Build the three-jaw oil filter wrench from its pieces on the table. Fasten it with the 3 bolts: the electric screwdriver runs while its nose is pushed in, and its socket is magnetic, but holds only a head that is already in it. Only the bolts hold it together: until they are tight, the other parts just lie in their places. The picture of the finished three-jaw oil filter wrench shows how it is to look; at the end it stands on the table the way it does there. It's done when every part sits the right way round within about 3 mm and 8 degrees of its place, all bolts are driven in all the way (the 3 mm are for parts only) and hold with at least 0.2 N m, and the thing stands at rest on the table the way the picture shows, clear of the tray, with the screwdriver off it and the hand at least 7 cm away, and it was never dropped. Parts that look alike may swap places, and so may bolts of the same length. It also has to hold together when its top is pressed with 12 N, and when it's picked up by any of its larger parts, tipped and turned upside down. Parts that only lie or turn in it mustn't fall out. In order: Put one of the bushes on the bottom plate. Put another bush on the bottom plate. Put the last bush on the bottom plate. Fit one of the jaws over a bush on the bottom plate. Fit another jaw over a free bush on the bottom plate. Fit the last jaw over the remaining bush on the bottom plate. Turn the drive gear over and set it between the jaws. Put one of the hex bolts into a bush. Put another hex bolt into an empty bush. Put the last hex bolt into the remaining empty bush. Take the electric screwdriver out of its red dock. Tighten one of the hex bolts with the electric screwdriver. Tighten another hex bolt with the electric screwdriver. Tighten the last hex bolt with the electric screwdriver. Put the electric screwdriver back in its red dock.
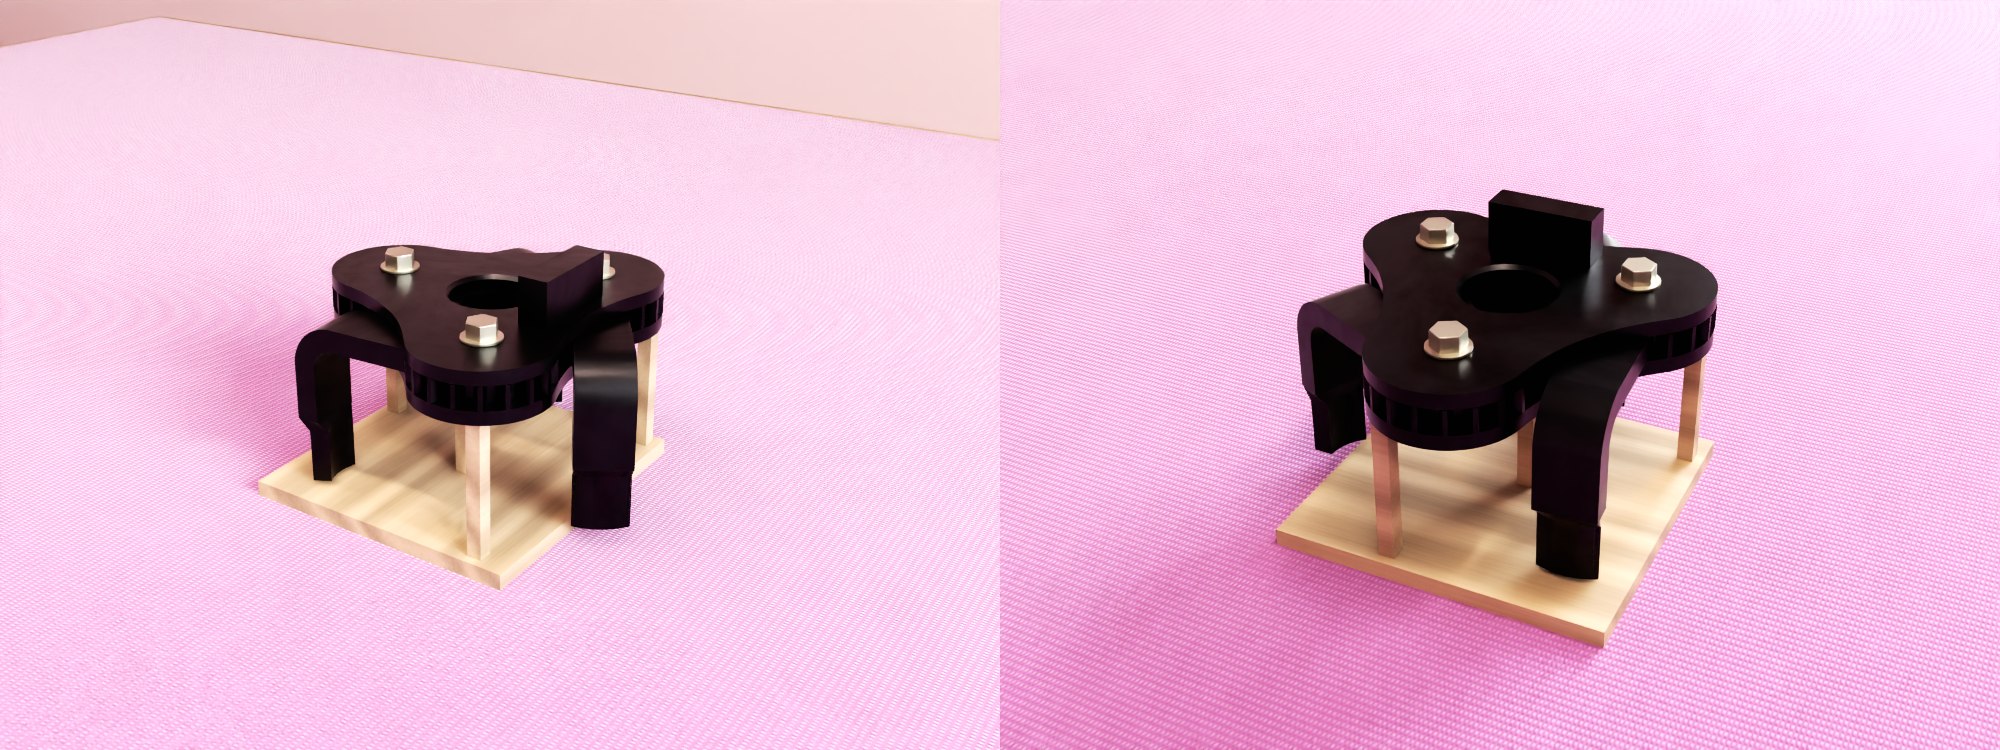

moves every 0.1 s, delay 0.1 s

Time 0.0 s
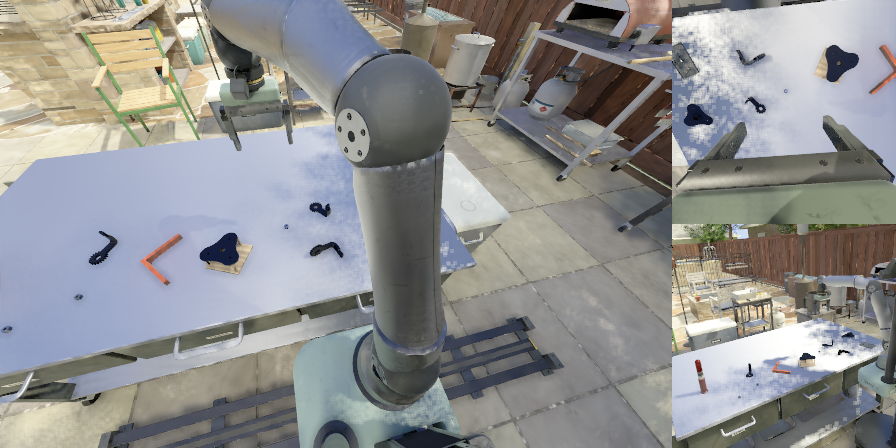C552 R455577371500600499403500476110e511526300 E487552

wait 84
E505500
E527500
E558500
E589500
E606500
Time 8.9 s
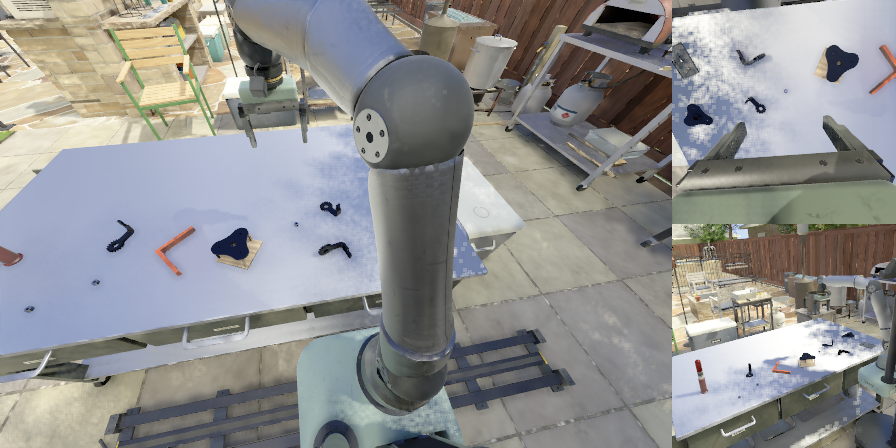C552 R476577376500600499400500491110e521526298 E495552

E604500
E582500
E549500
hold
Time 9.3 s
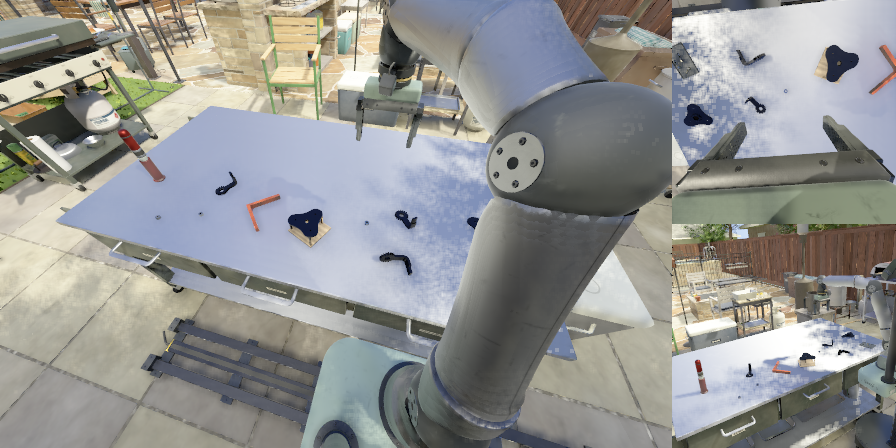C552 R537577373500600499405500532110e546526283 E519552

hold
hold
hold
hold
hold
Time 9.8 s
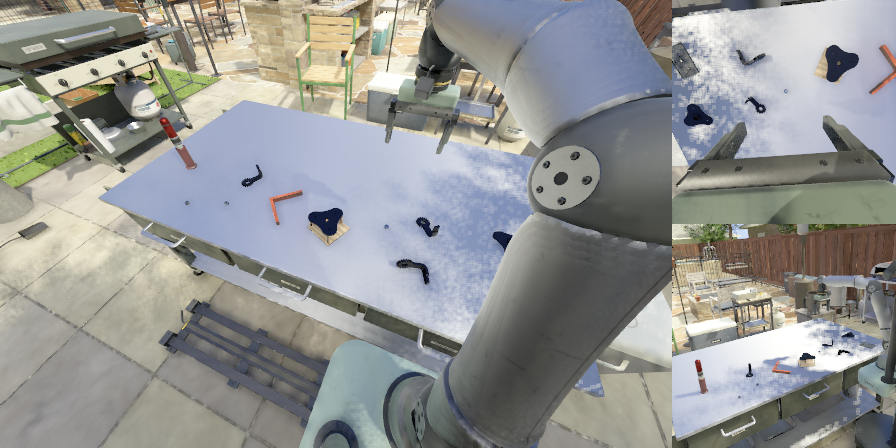C552 R544577371499600499407500537110e548526281 E522552

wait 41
E497500
E479500
E449500
E416500
E396500
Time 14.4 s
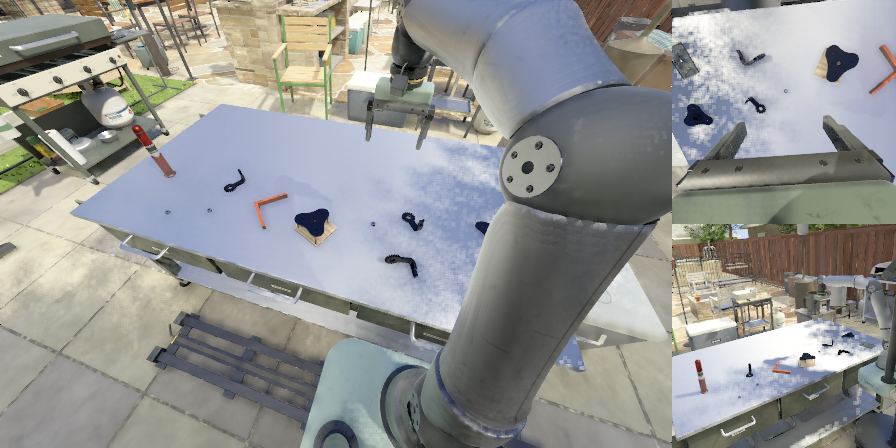C552 R518577377500600499402500519110e539526289 E512552

E393500
E412500
E444500
hold
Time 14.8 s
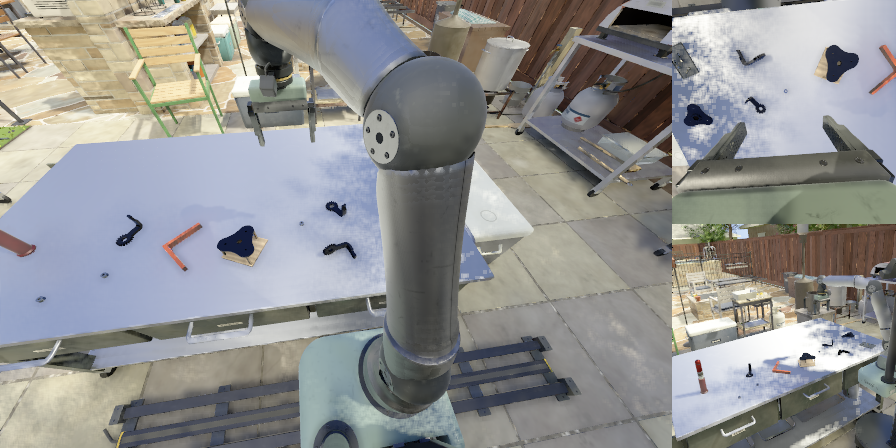C552 R460577373500600499402500480110e513526300 E489552

hold
hold
hold
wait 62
R500502500
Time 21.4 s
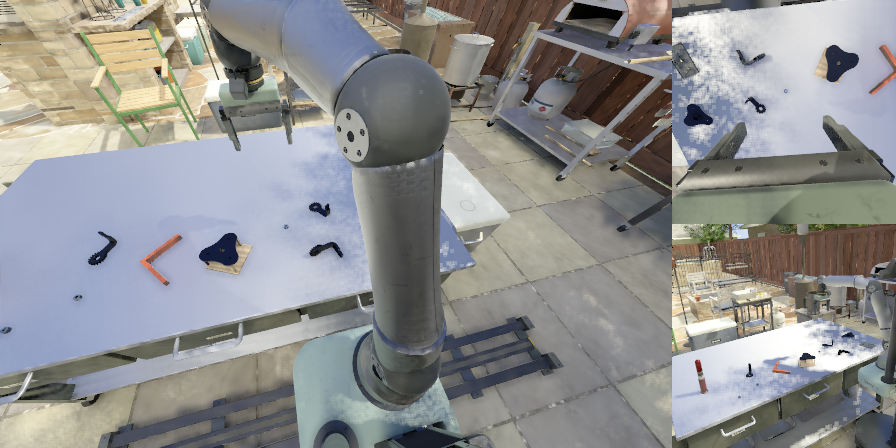C552 R455577371500600499403500476110e511526300 E487552

R499508500
R499517501500500500460
R498528502500500500460
R498537503500500500460
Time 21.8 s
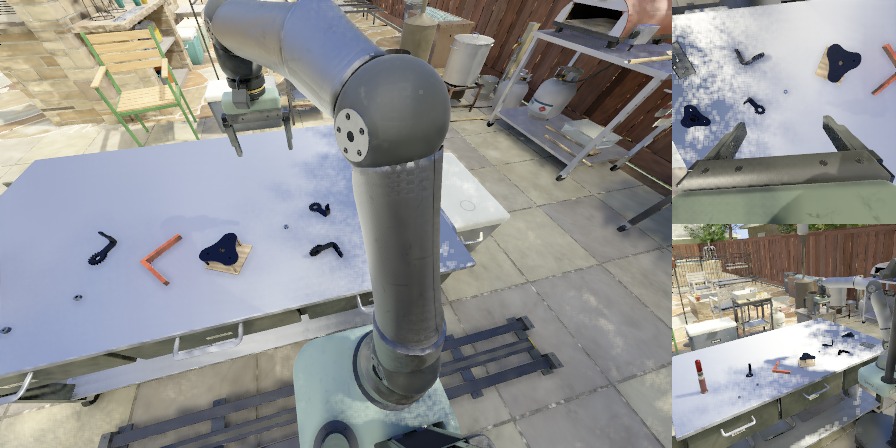C552 R455584372500600499403500476110e511526301 E487552

R498545503
R498549502
R499550502500500500460
R499550503500500500464
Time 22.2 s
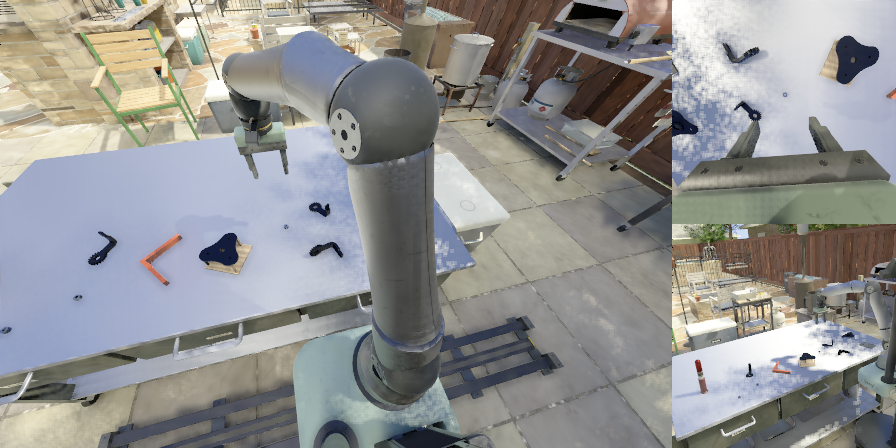C552 R454605373500600499403500476043e509528304 E487552

R498550503
R498550503
R500550503
R501550503
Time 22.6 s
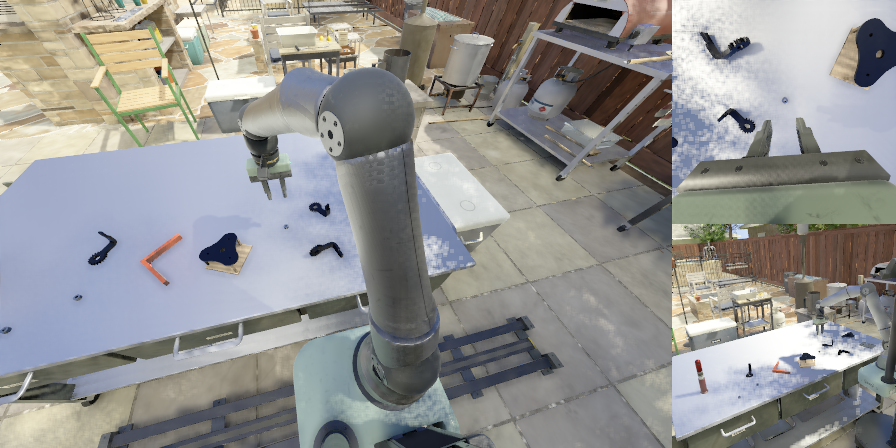C552 R453628374500600499403500476034e506532311 E487552

R500550503
R500547503
R500539502
R499528502
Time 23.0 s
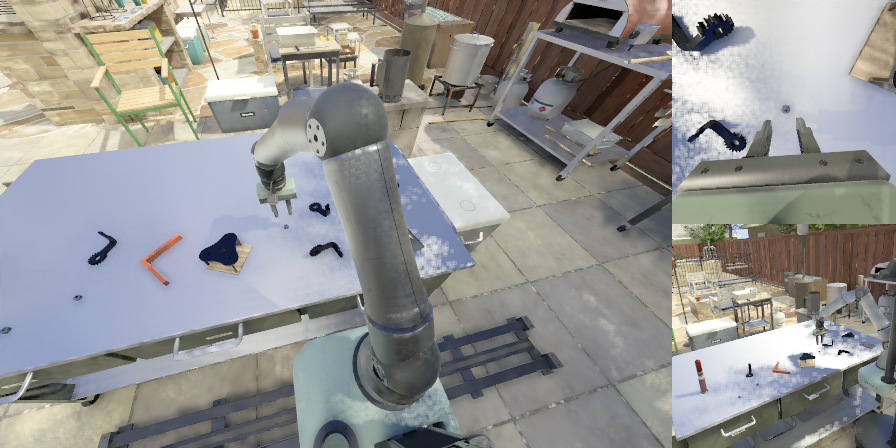C552 R453648375500600499403500476034e501538319 E487552

R499516501
R499508500
hold
hold
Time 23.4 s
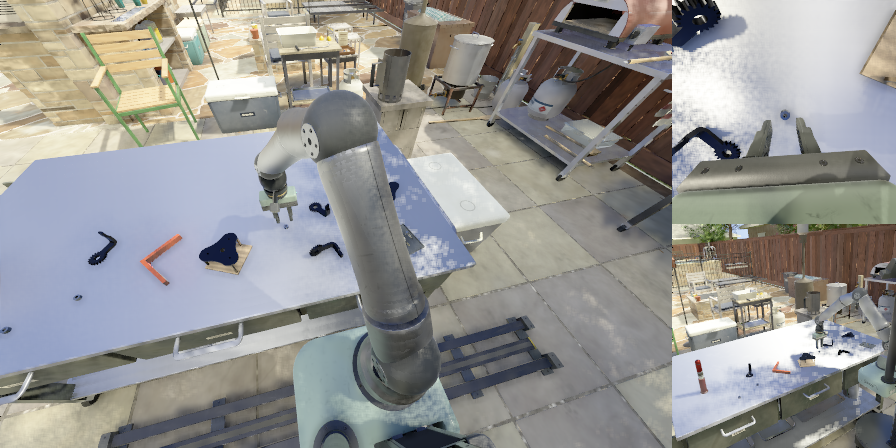C552 R453653375500600499403500476034e500540321 E487552

hold
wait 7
R500501500
R500504500
R500508499
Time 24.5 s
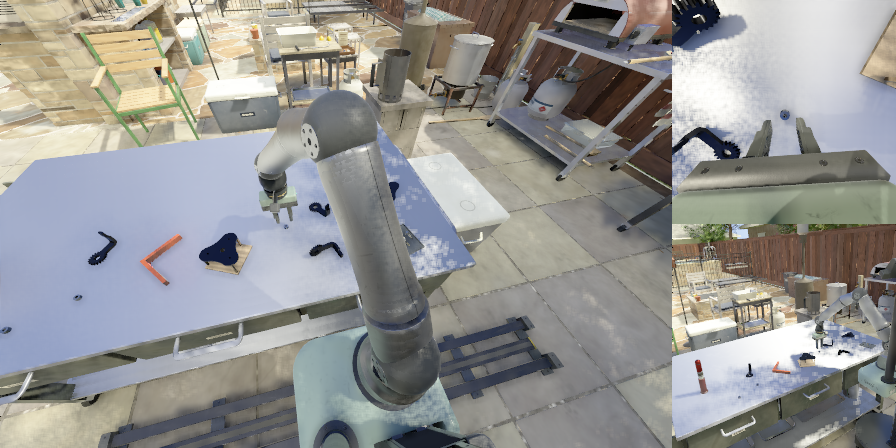C552 R453654375500600499403500476034e500540321 E487552

R499512499
R499514499
R499515499
R500513499
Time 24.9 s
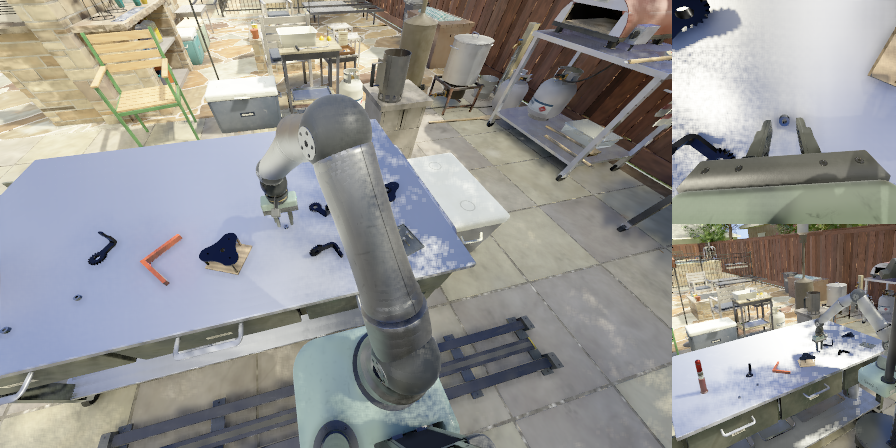C552 R453660375500600499403500476034e498542323 E487552

R500508500
R499504500
hold
hold
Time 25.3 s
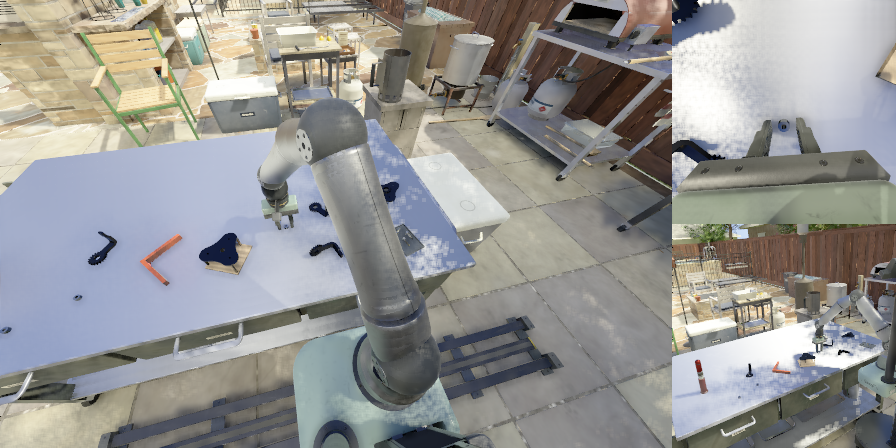C552 R452662375500600499403500476034e497543324 E487552

R500500500500500500475
hold
hold
hold
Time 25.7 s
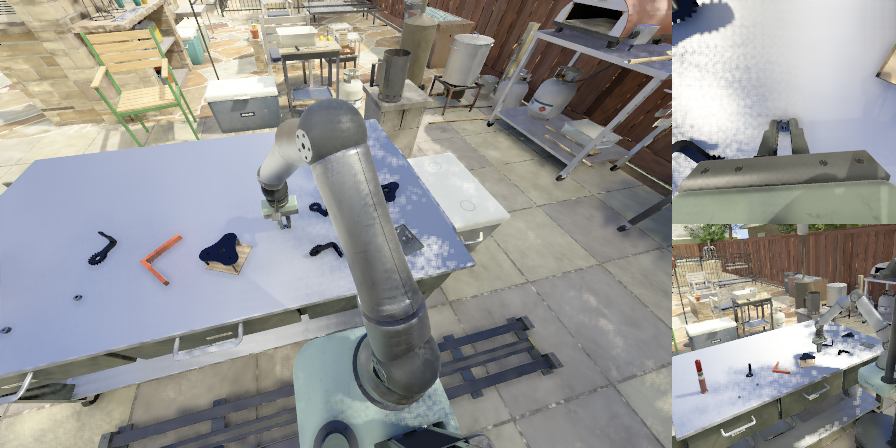C552 R452662375500600499403500476015e497543324 E487552

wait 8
R500499500
R500496500
R500492500
R498485498500501500500
R494479496500503500500
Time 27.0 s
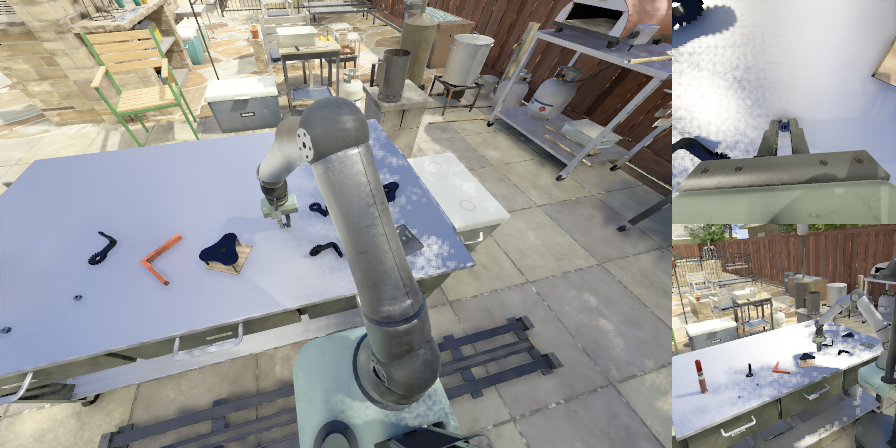C552 R452658374500600499403500477015e498542322 E487552

R485477491500507500500
R477479487500511500500
R468482481500514500500
R461484478500516500500
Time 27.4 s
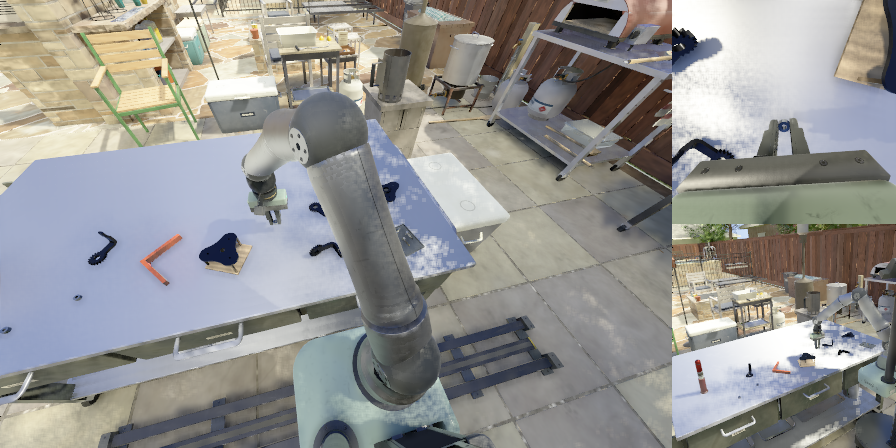C552 R442649369500600499400500492015e495539316 E487552

R458484477500518500500
R459483477500518500500
R461485478500517500500
R462488478500516500500
